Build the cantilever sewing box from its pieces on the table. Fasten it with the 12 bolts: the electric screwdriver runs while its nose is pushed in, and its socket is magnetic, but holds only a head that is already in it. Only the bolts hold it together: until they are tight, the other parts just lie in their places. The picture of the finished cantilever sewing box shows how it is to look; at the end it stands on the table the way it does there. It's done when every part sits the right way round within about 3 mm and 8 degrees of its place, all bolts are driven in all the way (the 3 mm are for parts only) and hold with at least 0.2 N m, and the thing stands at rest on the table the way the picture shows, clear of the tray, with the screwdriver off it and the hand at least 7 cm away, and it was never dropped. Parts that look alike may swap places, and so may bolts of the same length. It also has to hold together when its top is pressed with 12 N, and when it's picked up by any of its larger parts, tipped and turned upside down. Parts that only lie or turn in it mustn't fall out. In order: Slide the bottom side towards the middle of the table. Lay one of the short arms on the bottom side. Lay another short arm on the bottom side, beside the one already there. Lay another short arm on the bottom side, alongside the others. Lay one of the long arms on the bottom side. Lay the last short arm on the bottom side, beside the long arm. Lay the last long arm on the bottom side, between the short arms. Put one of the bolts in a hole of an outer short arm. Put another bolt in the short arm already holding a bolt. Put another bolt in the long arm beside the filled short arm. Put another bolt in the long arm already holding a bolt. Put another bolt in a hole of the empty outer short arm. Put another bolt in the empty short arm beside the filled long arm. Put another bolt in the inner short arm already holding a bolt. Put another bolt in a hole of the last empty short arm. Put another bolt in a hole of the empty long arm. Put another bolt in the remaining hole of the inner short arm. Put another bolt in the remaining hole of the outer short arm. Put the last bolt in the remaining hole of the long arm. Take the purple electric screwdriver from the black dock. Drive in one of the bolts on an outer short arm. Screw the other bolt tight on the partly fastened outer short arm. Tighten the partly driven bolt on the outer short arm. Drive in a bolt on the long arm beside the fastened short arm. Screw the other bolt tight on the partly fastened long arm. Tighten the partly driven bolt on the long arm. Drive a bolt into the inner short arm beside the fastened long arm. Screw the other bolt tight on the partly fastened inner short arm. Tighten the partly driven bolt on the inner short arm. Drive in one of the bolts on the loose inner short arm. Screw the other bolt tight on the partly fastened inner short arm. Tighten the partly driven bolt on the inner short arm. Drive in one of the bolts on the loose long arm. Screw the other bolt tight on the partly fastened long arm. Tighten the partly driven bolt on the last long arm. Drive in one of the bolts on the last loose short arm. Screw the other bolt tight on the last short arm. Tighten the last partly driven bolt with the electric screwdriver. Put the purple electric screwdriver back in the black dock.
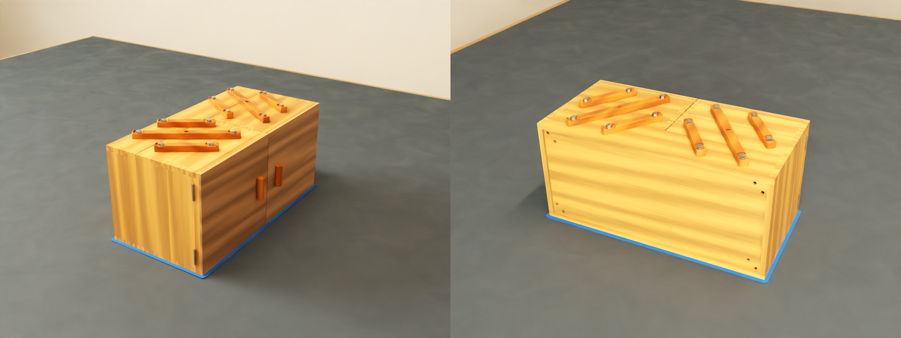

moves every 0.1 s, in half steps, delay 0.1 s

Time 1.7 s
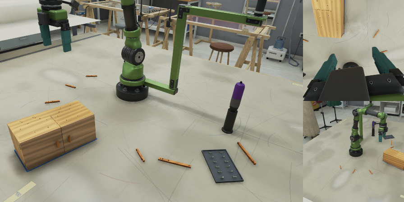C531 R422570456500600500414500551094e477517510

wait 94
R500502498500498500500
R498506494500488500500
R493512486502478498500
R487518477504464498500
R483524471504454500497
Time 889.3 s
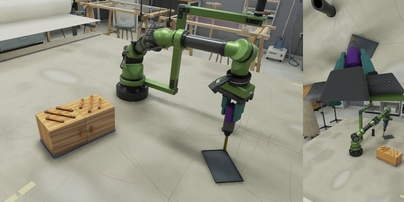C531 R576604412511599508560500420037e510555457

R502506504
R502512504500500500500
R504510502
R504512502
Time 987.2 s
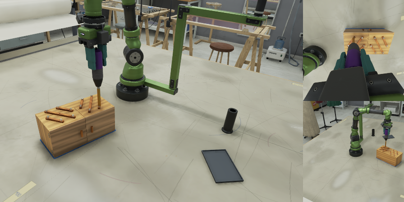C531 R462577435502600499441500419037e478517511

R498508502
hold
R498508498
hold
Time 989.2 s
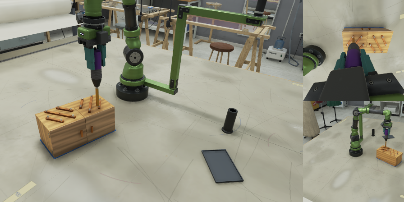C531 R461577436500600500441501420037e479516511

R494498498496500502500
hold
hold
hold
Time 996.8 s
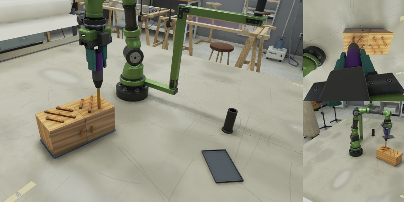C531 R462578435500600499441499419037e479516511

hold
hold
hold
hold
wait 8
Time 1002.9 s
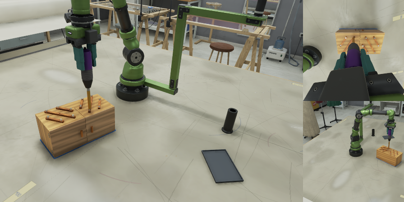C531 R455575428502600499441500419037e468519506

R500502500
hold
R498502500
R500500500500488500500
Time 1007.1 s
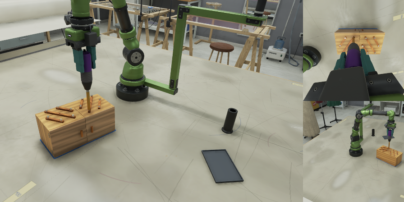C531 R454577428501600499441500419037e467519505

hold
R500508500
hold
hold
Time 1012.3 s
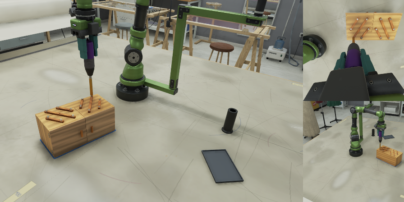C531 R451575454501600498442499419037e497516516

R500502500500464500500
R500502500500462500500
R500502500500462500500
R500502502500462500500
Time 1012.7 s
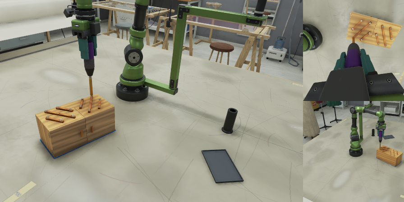C531 R451575454502600499464499407037e496516517

R500502502500460500500
R498502502500460500500
R498502502502466500500
R498502500502474500500
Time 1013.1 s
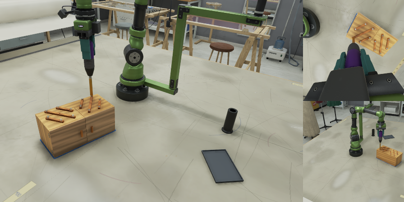C531 R451575454502600499492499400037e495516517

R500502500500494500500
R500504500500520500500
R500502500500536500500
R500502500500540500500
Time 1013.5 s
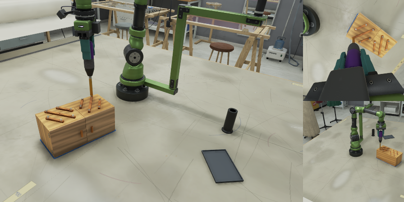C531 R450576454502600499490499401037e495516517

R500502500500540500500
R500502500502540500500
R502502500502540500500e510502494
R500502500500540500500
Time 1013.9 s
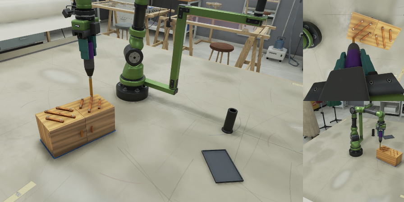C531 R450576454502600498462499407037e495516517

R500502500500540500500
R500502500502536500500
R502500498500522500500
R500500500500502500500
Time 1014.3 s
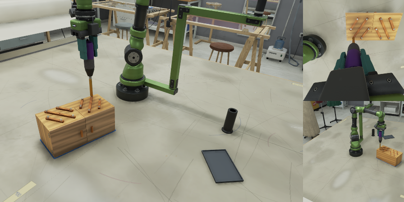C531 R450576454501600498439499420037e497516516

R500502500500492500500
hold
hold
hold
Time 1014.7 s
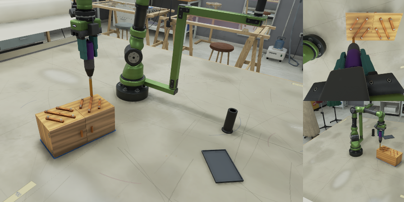C531 R450576454501600498441499419037e497516516

hold
hold
hold
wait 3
R500502500
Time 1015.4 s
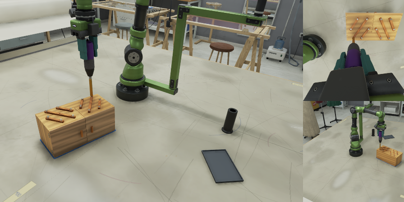C531 R450576454501600498441499419037e497516516

R500506498
R500508498
hold
R500506500
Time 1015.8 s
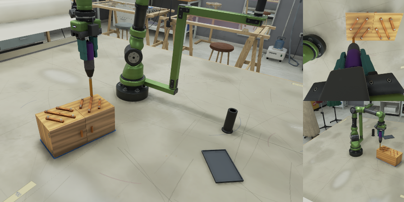C531 R450577453501600499441500419037e496516516

R500508500
hold
R500506500
hold
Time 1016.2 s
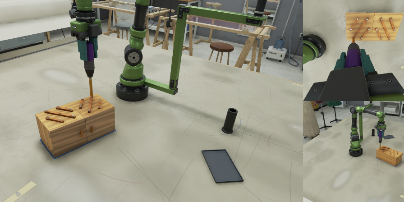C531 R450577454501600499441500419037e497516516

R500506502
hold
R500508500
R500508500
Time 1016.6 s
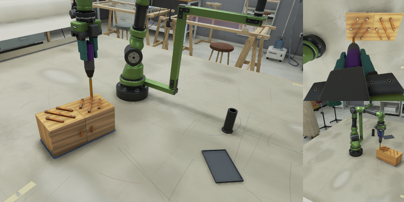C531 R450577454501600498441499419037e497516516

hold
R502506500
R502508500
hold
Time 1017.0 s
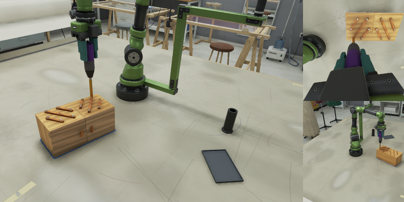C531 R451577454501600498441499419037e497516516

hold
R500508500
hold
R500508500
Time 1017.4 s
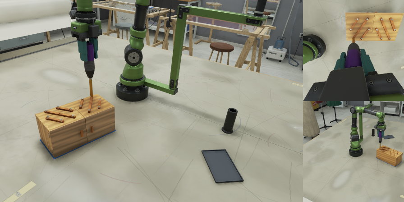C531 R451578454501600498441499419037e497516516

hold
R500508500
hold
hold
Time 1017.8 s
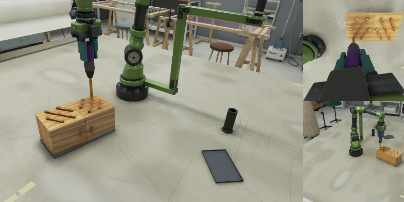C531 R451578454501600498441499419037e497516516

R500508500
hold
R500508500
R500508498
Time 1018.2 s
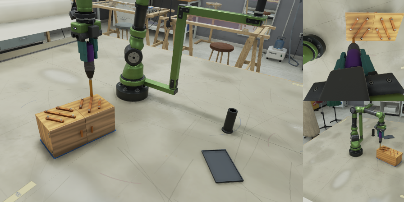C531 R451578454501600498441500419037e497516516

hold
R500508500
hold
R500510500
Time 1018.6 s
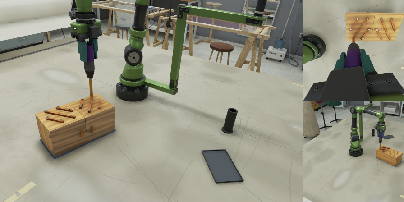C531 R450578454501600499441500419037e496516516

hold
hold
hold
R500512500
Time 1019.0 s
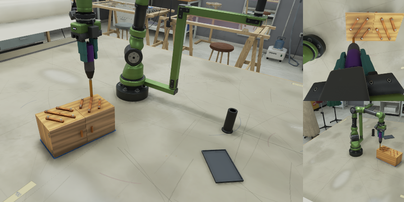C531 R450578453501600499442500419037e496516516

hold
R500514500
hold
hold
hold
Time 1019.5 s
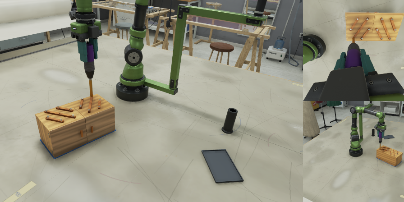C531 R450578453501600499441500419037e496516516

hold
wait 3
R500508500
R500496500
R500484498
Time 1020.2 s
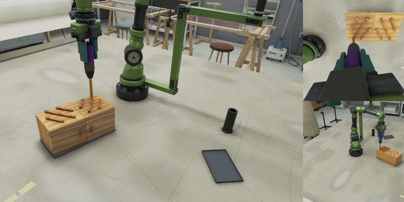C531 R450578453501600499441500419037e496516516

R502474492
R503472472
R505480440
R512490413
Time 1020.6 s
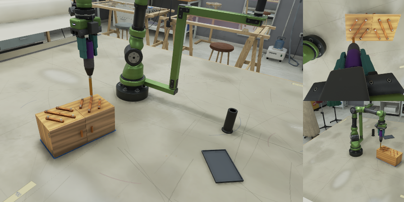C531 R451574451502600498441500419037e494516516

R521494403
R526496411
R521500431
R514502455
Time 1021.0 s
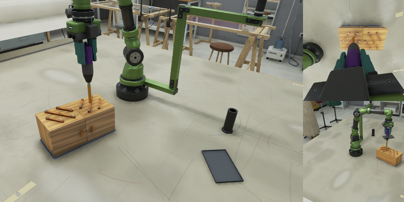C531 R455573433502600499441500419037e472518509

hold
R502498496
R500498500
hold
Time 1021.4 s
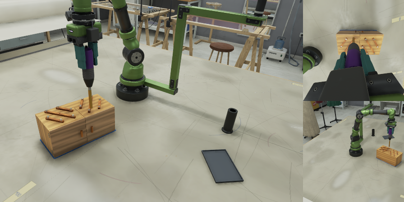C531 R456573427502600498441500419037e467520504

hold
hold
hold
hold
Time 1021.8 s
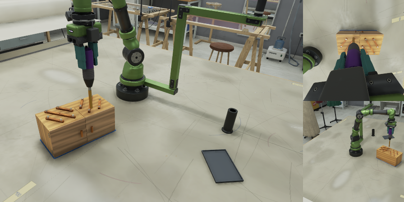C531 R456573427502600498441500419037e467520504

hold
hold
R496500502
R492502506
R490502508
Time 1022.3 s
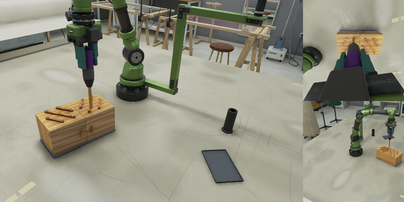C531 R456574427502600498441500419037e467520504

R490502506
R492502504
R496504502
R498504502
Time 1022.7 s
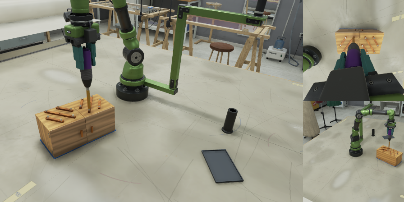C531 R454575428502600498441500419037e468519506

R500504500
R500502500
R500502500
hold
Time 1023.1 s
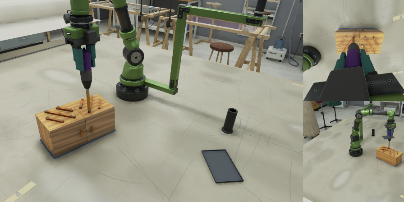C531 R454576428502600498441500419037e468519506

R500502500
hold
R500504502
hold
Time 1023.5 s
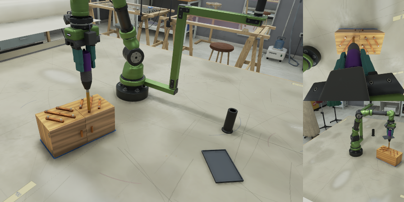C531 R454576428502600498441500419037e467519506

R500506500
R500508500
R500508500
hold
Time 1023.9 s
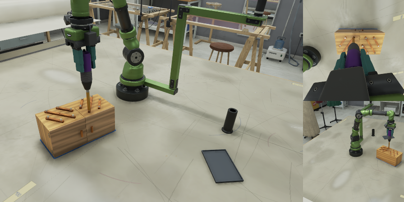C531 R454577428502600498441499419037e468519506

R498508500
hold
hold
hold
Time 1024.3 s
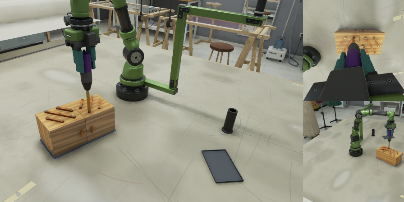C531 R454577428502600498441500419037e468519506

hold
hold
R498508500
hold
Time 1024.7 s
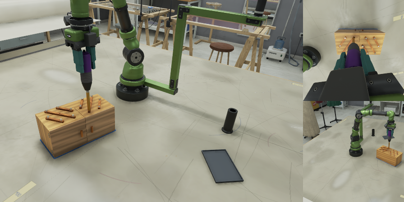C531 R454577428502600498441500419037e467519506

hold
R500506500
R500508500
hold
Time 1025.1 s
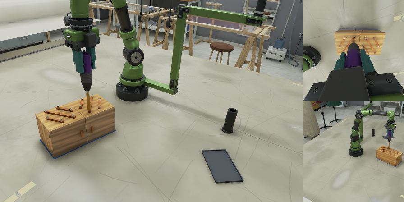C531 R454578428502600498441500419037e467519506

R500508500
hold
R500508500
hold
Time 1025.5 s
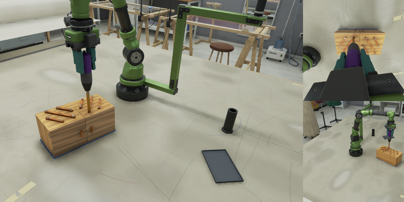C531 R454578428502600498441500419037e467519506

R498508502
R498510502
hold
hold
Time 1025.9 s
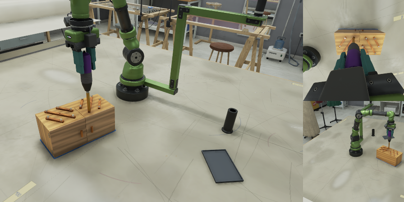C531 R454578428502600498441499419037e468519506

R500512502
hold
R498512502
hold
hold
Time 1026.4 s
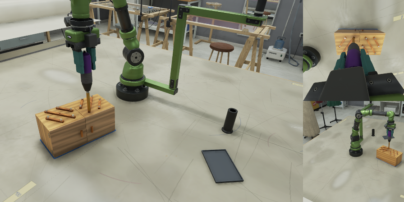C531 R454578429502600498441499419037e468519506

hold
hold
hold
hold
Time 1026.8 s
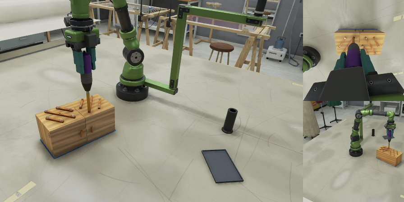C531 R454578429502600498441499419037e468519506

hold
hold
hold
hold
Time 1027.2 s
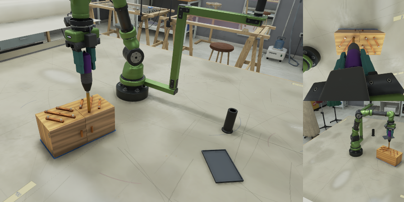C531 R454578429502600498441499419037e468519506

hold
hold
hold
hold
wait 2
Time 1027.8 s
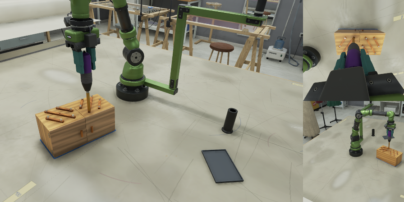C531 R454578429502600498441499419037e468519506

hold
hold
hold
hold
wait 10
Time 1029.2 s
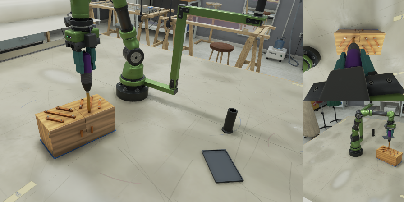C531 R454578429502600498441499419037e468519506

hold
hold
hold
hold
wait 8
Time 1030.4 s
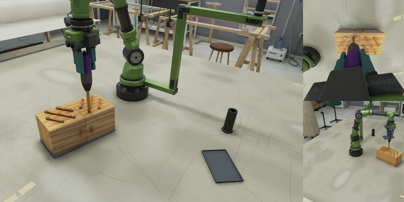C531 R454578429502600498441499419037e468519506

hold
R500506502
R500498502
R500486502
R500480500
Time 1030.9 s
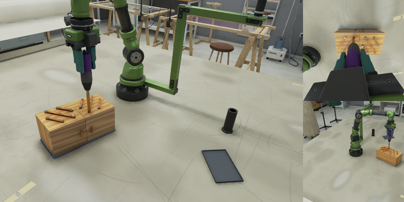C531 R454577429502600498441499419037e468519506

R488476507
R475480513
R467486518
R471490515
